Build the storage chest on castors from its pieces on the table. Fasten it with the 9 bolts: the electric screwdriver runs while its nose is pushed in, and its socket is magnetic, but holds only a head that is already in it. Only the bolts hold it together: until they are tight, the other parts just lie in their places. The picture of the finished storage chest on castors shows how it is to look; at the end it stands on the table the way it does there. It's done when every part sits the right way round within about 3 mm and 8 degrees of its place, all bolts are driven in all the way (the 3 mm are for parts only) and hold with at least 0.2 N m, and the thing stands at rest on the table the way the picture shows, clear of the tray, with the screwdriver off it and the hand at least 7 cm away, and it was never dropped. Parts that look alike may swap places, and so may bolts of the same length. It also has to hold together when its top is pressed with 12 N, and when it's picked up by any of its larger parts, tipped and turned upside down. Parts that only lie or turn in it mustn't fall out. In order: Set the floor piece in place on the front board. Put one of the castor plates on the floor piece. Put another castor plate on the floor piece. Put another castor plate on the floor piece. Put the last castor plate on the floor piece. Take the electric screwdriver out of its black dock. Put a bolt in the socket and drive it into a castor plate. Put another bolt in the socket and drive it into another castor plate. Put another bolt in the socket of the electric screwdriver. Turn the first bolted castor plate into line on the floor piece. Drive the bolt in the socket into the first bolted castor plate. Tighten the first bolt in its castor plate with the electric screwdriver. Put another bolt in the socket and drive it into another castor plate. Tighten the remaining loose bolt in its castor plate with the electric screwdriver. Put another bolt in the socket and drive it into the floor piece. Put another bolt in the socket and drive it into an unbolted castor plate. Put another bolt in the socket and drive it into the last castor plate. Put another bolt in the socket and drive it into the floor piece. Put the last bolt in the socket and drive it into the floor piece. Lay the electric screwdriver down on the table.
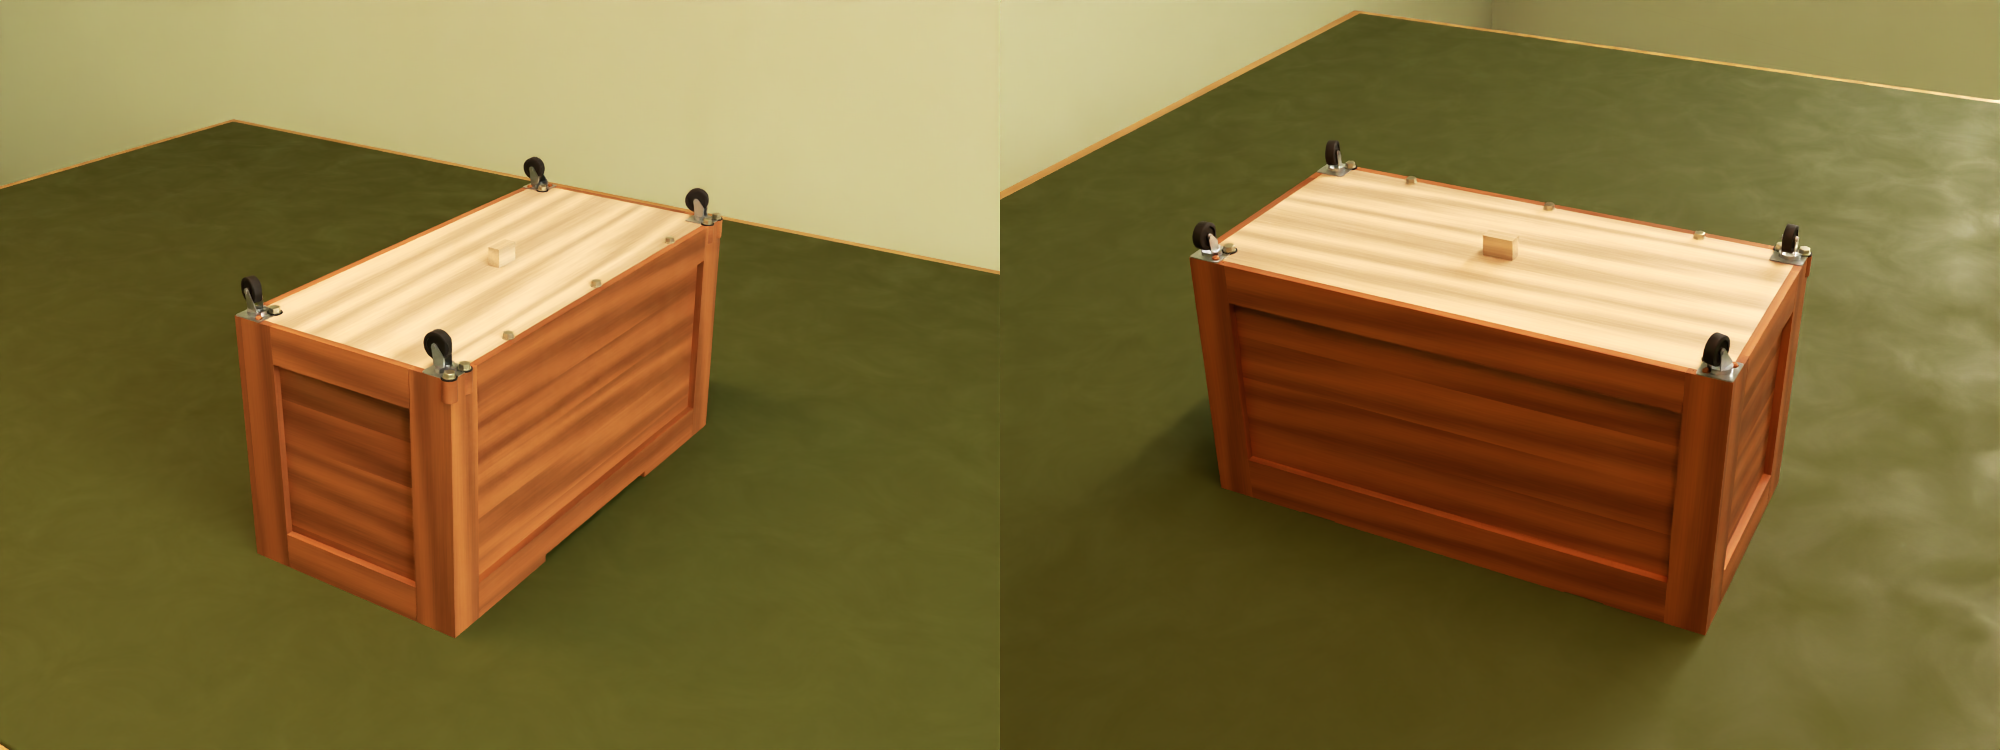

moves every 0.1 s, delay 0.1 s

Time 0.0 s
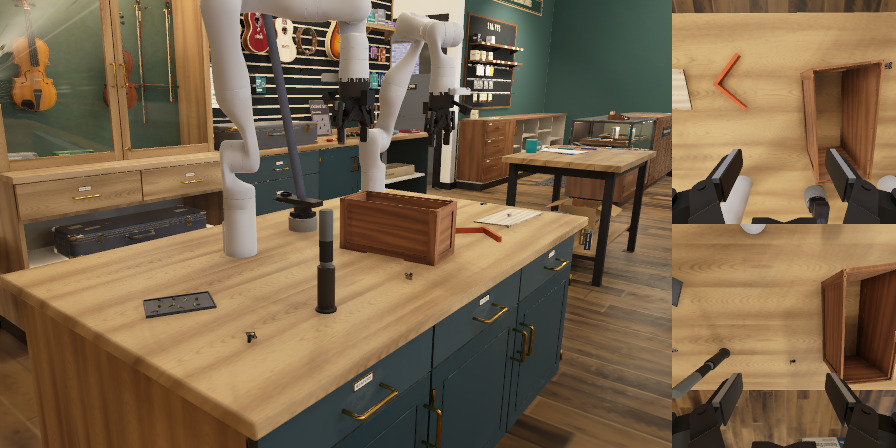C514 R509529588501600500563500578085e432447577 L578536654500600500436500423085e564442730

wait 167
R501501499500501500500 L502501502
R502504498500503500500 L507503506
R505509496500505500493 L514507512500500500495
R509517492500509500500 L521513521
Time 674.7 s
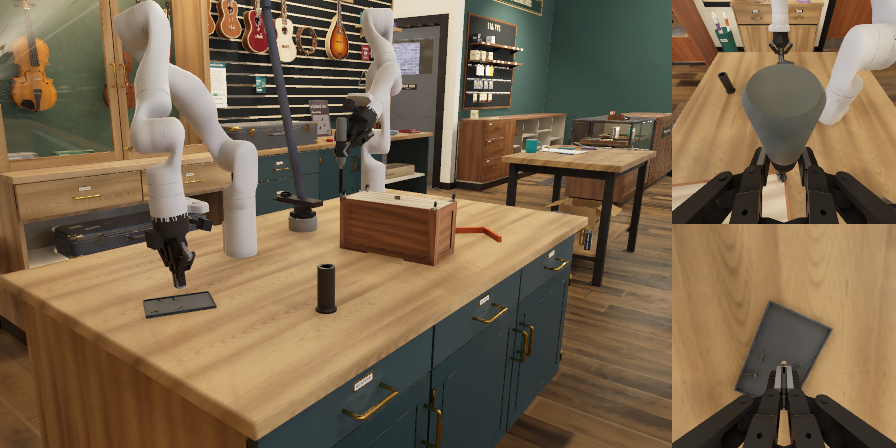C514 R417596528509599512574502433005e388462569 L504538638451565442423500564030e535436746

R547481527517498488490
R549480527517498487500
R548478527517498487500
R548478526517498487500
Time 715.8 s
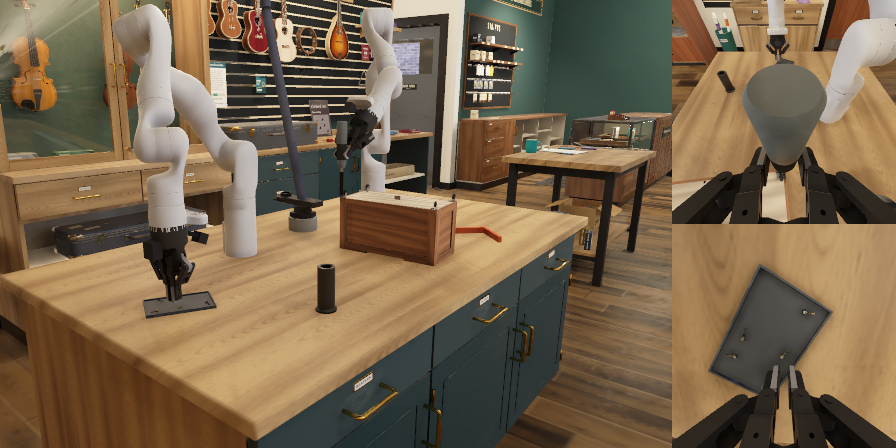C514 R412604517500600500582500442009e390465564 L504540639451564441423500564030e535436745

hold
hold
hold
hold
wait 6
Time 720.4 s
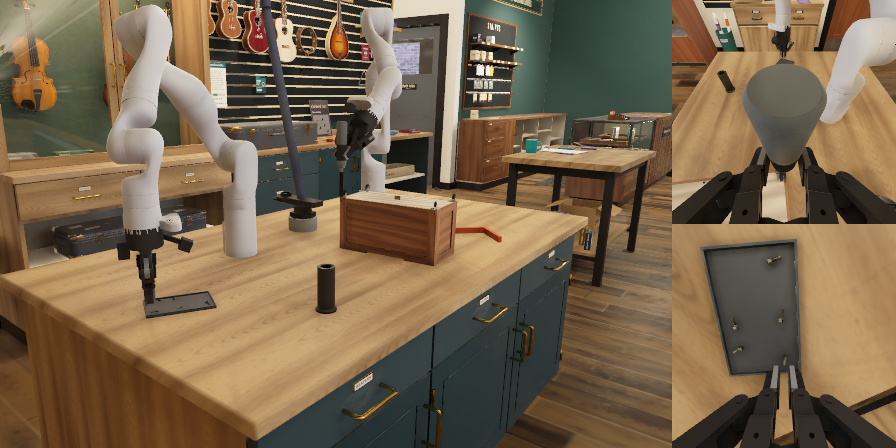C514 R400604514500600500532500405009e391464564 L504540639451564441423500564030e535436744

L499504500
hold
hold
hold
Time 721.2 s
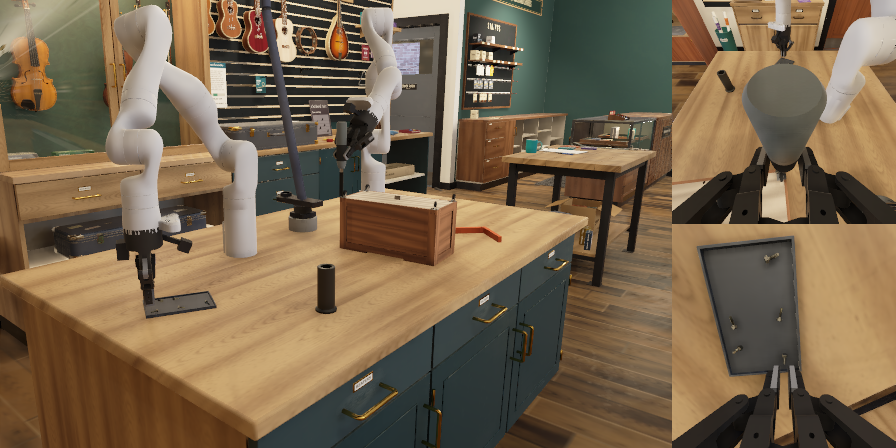C514 R400604514500600500532500405009e391464563 L504541638451565442423500564030e535436744

hold
hold
L500502500
hold
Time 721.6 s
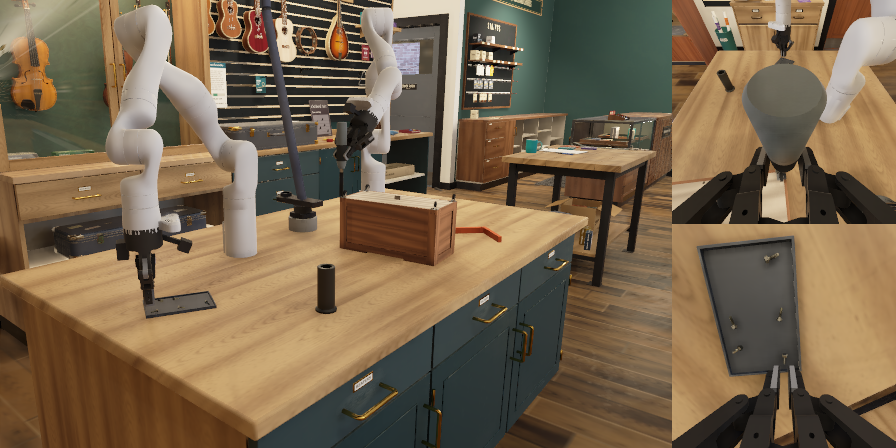C514 R400604514500600500532500405009e391464563 L504541638451565441423500564030e535436744

L500501501
hold
L500501501
hold
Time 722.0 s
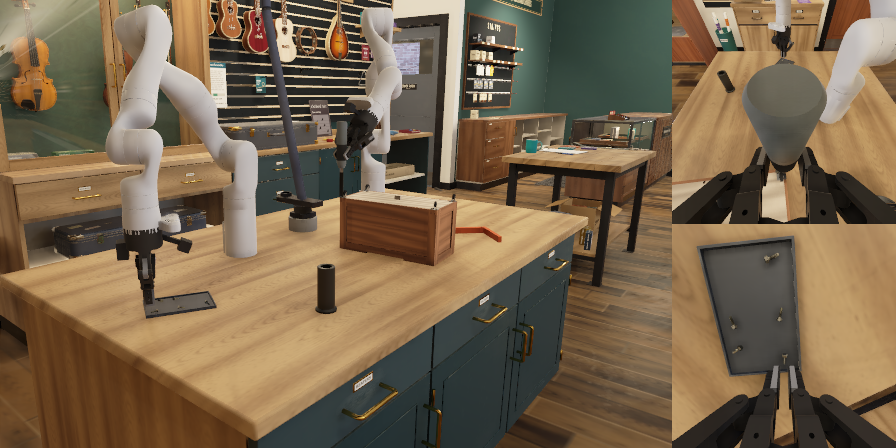C514 R400604514500600500532500405009e391464563 L504540639451564441423500564030e535436744

hold
hold
hold
hold
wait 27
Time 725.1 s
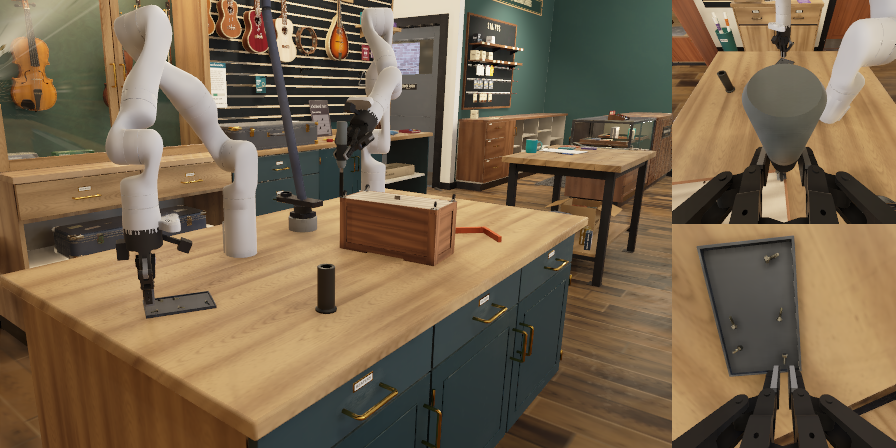C514 R400604514500600500532500405009e391464563 L504540639451564441423500564030e535436744

hold
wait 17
R501502498500499500500
R501504495499498500500 L500502500
R502508494499497500500 L500503500
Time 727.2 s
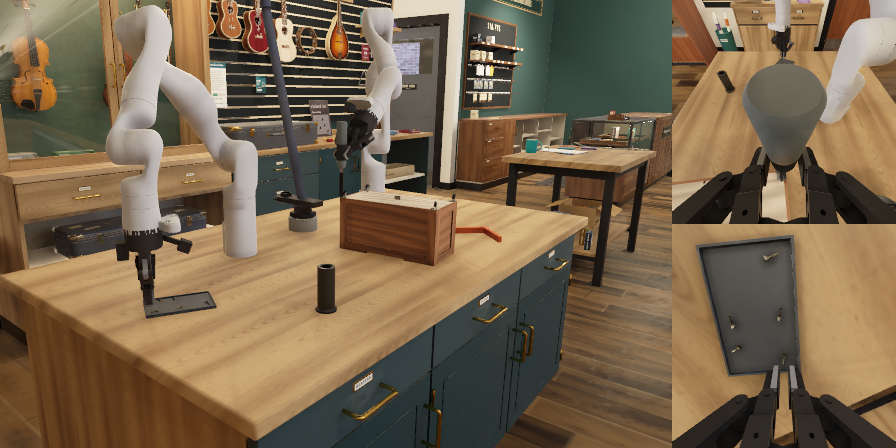C514 R400605513500600500534500406009e390465563 L504540639451564441423500564030e535436744

R502510494500497500500
R502510496 L500503500
R500506498500499501500
R501502503 L500503500
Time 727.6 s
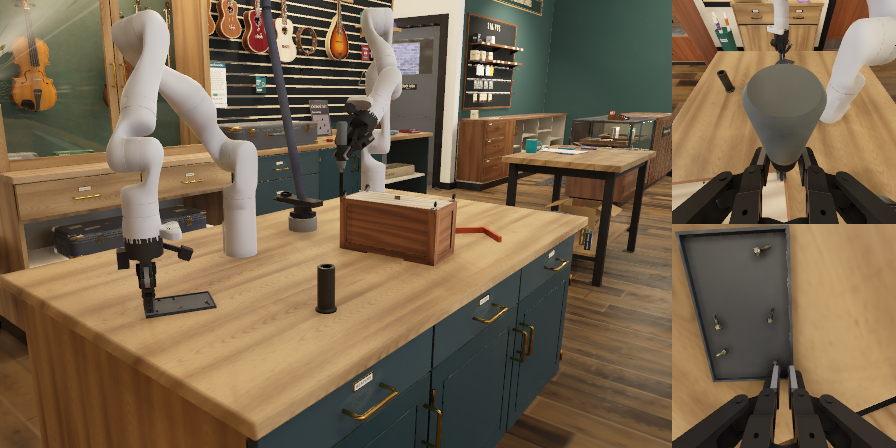C514 R401608511500600500536500407009e390467560 L504541639451564441423500564030e535436744

R503501506
R504501508
R504500507
R502495505
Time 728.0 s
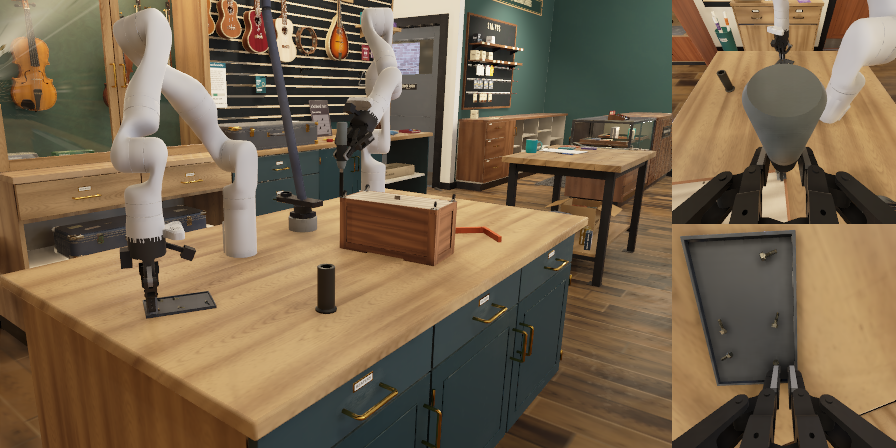C514 R402608513499600500536500407009e391466561 L504541638451564441423500564030e535436744

R499490503 L500503500
R498487503
R498490506
R499494505 L500503500
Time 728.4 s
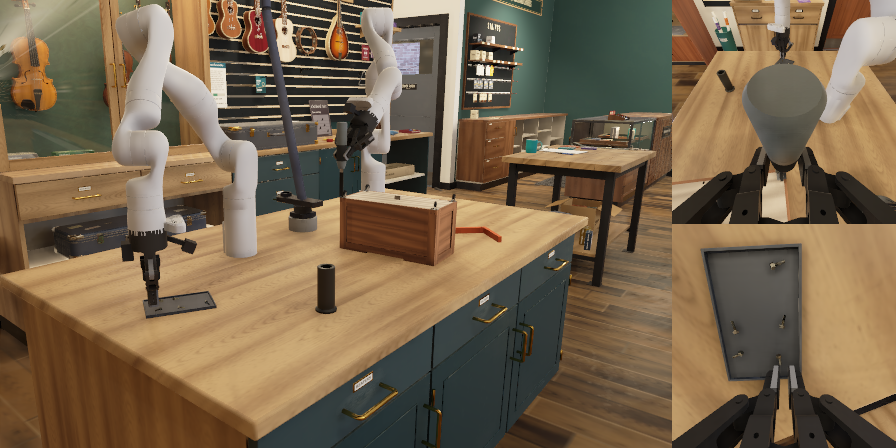C514 R401604515499600500537500407009e392463564 L504541638451564441423500564030e535436744

hold
hold
L500503500
hold
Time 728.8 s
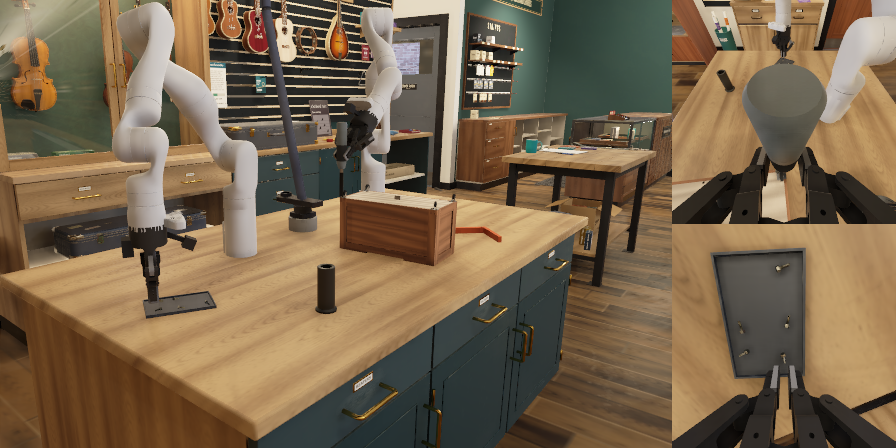C514 R401603516499600500536500407009e392463565 L504541638451565442423500564030e535436744

L500504500
hold
hold
hold
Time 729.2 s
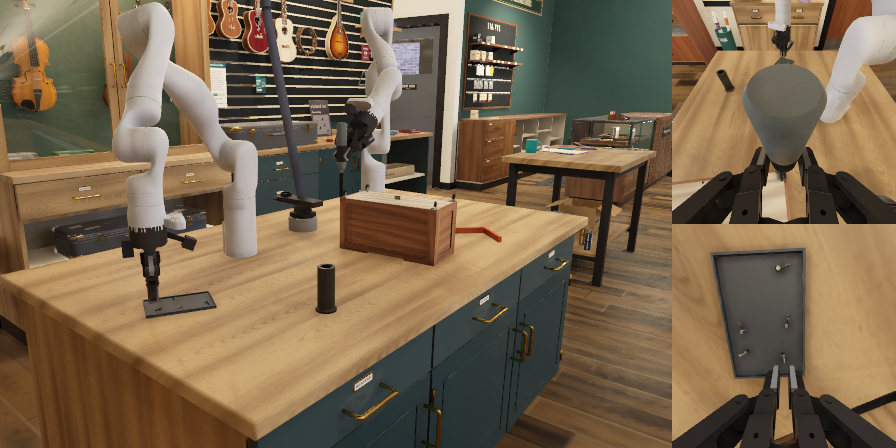C514 R401603516499600500536500407009e392463565 L504541638451565442423500564030e534436743

hold
hold
L500503500
L500504500
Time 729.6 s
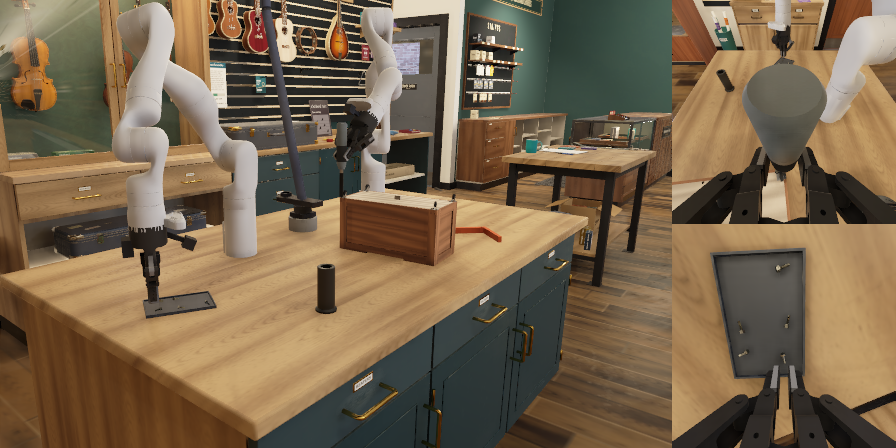C514 R401604516499600500536500407009e392463565 L504541638451565442423500564030e534436743

L499504500
hold
hold
L500503500
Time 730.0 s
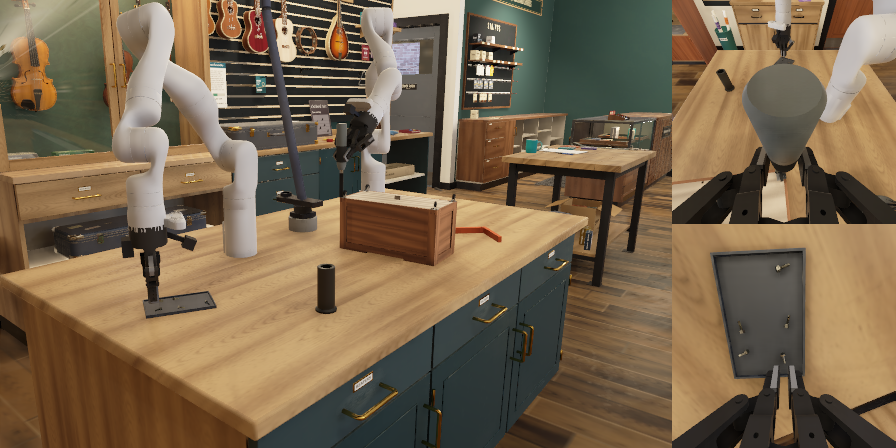C514 R401604516499600500536500407009e392463565 L504542638451565442423500564030e534436743

hold
hold
hold
L500503500
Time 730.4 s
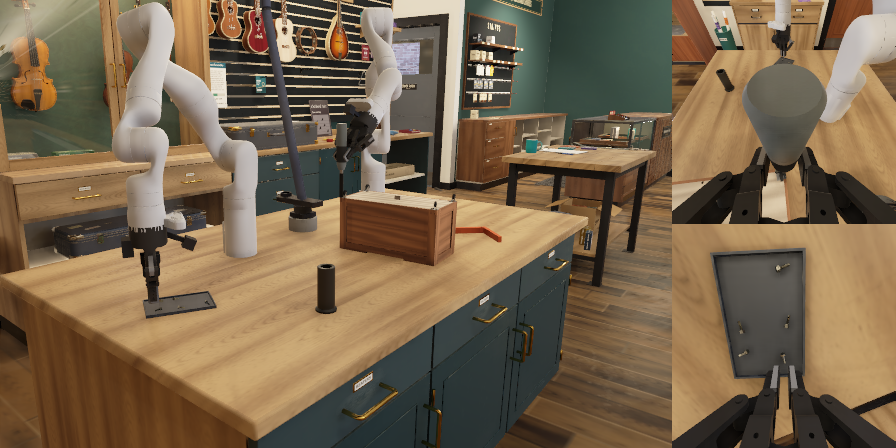C514 R401604516499600500536500407009e392463565 L504542638451565442423500564030e534436743

hold
L500503501
L500503501500501499500
hold
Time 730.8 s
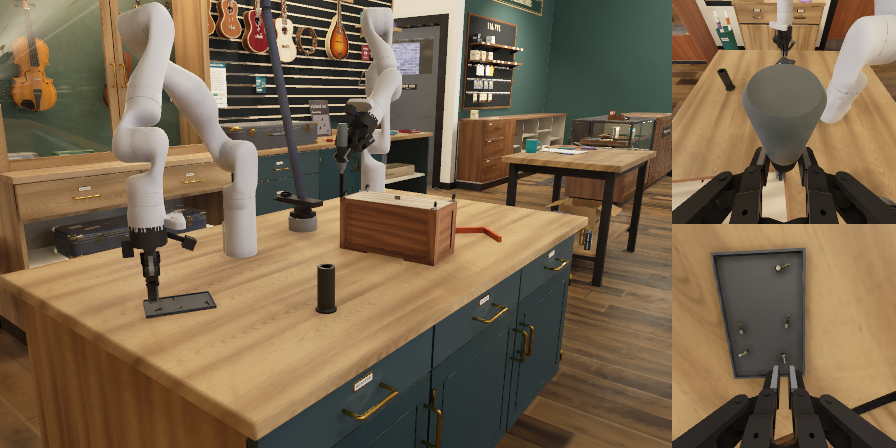C514 R401604516499600500536500407009e392463565 L504542639451564441423500564030e534436743

hold
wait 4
L500502500
L500501500
L500500500
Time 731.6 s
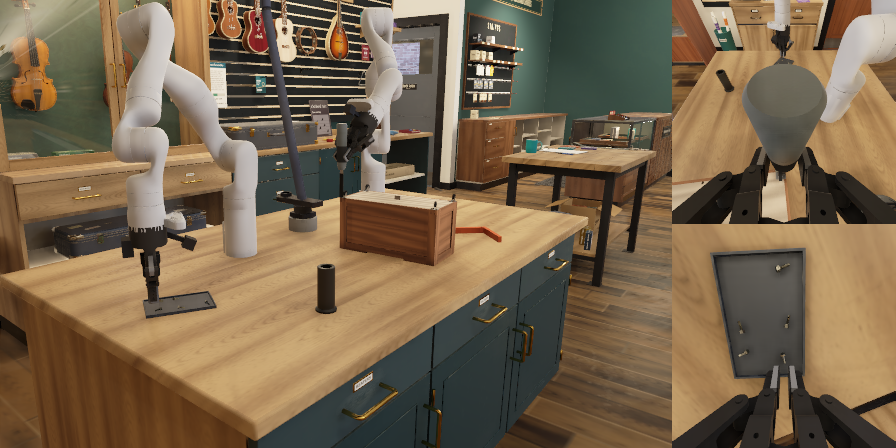C514 R401604516499600500536500407009e392463565 L504542638451564442424500565030e534436743

L500499500
hold
hold
hold
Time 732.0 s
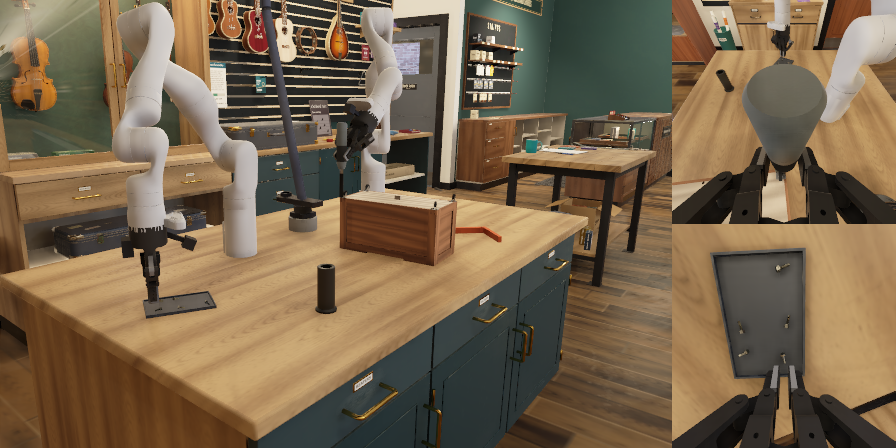C514 R401604516499600500536500407009e392463565 L504541638451565442424500565030e534436743

hold
hold
hold
hold
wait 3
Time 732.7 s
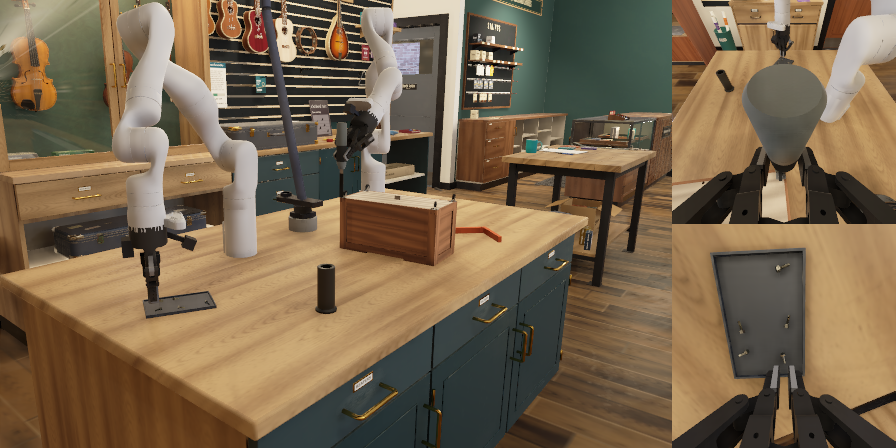C514 R401604516499600500536500407009e392463565 L504541638451565442424500565030e534436743

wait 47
R500501500500499500500 L498501500500500498500
R500502500500497500500 L495501502498500495500
R500504500500494500500 L491501504496500491500
R500506499500491500500 L489502505495500488500
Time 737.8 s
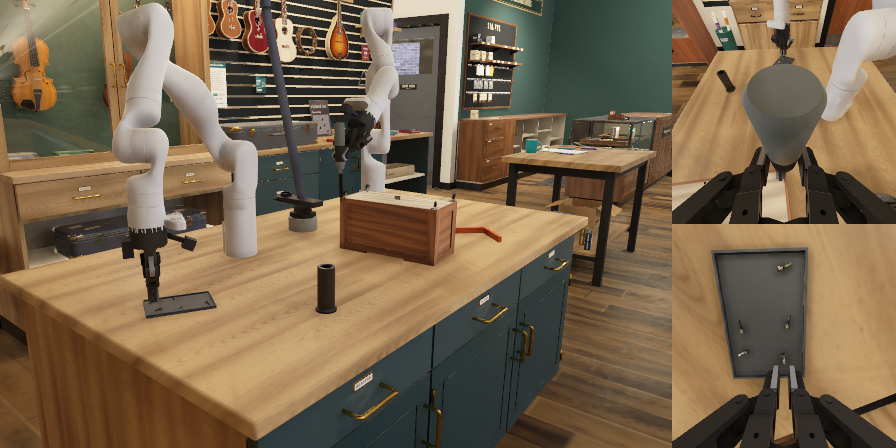C514 R401604516499600500541500409009e391463564 L502541640456566439424507564030e535436747

R500508499500490499500 L488503505495500486500
R500508498500491499500e490508497 L488503505494500486500
R499507499500494500500 L489503505494501487500
R501506500 L493502503497501491500
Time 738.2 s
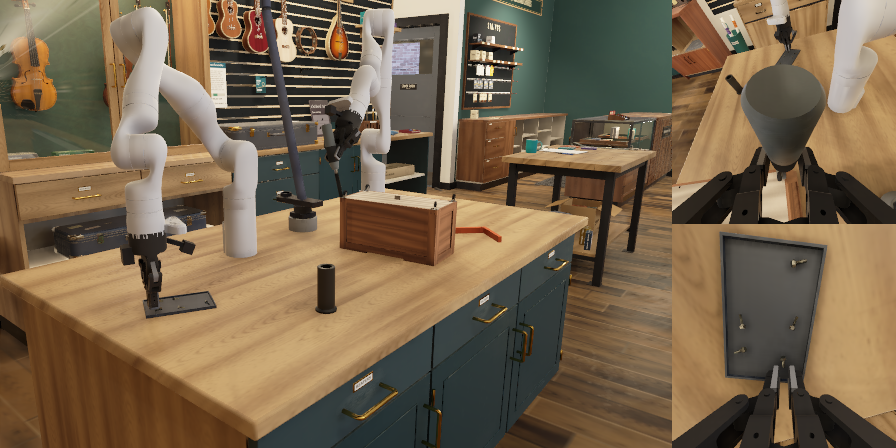C514 R401608515500600500552500414009e388466563 L496542642469568434427527563030e537436753

R500503500 L498502501499500495500
L500501501499500497500
L500502501499500496500
R500501500 L499502500499500497500
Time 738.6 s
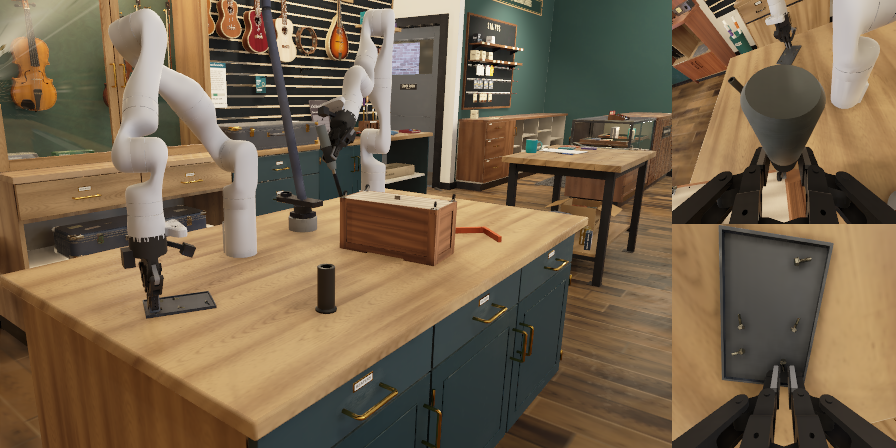C514 R401608515500600500552500415009e388467562 L495542643471568433429532563030e537436753

L499500499498500497500
R500502500 L497496498
L496496497497500498500
L496495497497500497500
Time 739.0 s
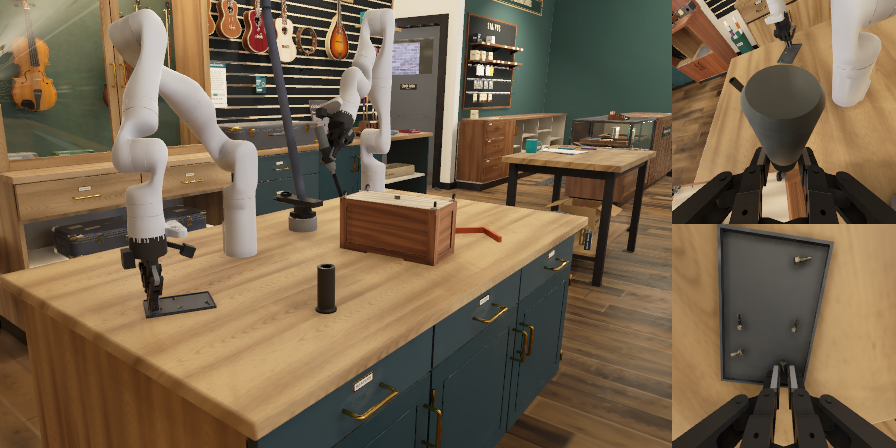C514 R401609515500600500552500415009e388467562 L493543643474568432430535562030e537436752

R500501499 L498496499
L499497500499500497500
R500501500 L499497501499500497500
L500497501
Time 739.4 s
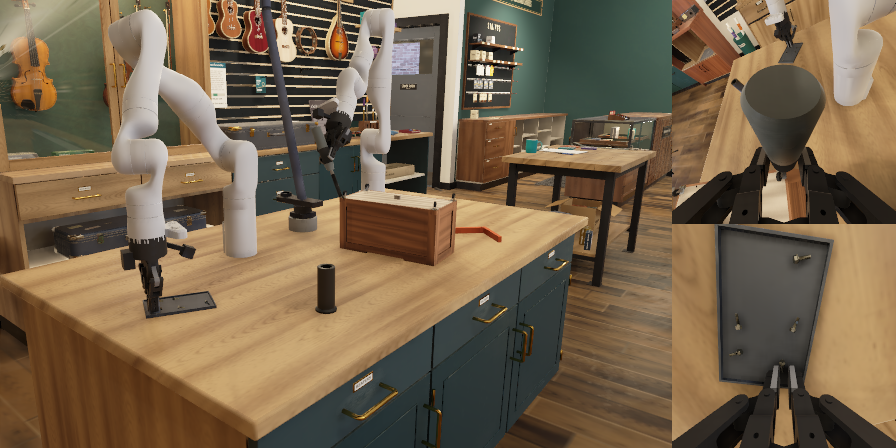C514 R401609515500600500552500415009e388467562 L492543643476568430431539561030e536436751

L501493500500500499500
L501493499e498500506
L501493499e497500506
R500501500 L499495500e496500505
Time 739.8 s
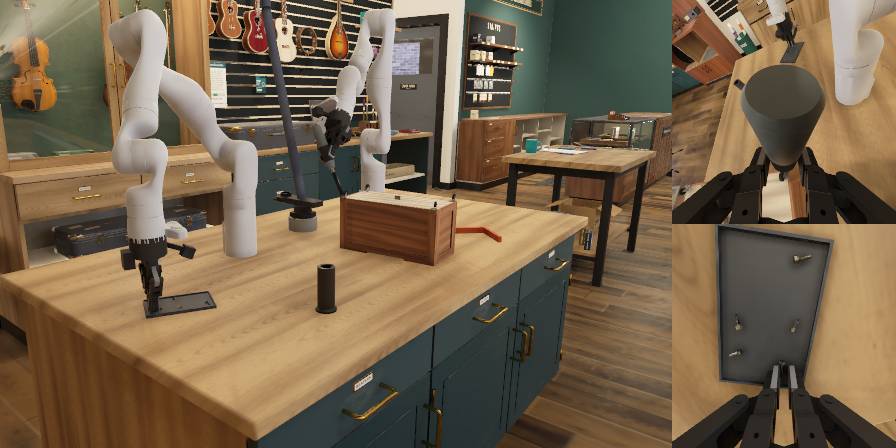C514 R401609515500600500552500415009e388467562 L493542644477568430431539561030e537436753

hold
L499498500
hold
hold
